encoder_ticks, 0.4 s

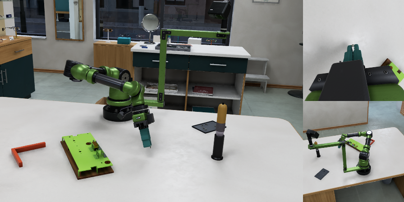R joints 34 74 86 112 -111 71 -25, 430 207 59, 30 29 -91, 95 -11 28, 6. Camera 1586 345 612, -95 -10 -31, -12 99 4
2440,2891,3032,3318,790,2859,1759,6

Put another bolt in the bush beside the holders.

2433,2877,3000,3129,860,2963,1779,0
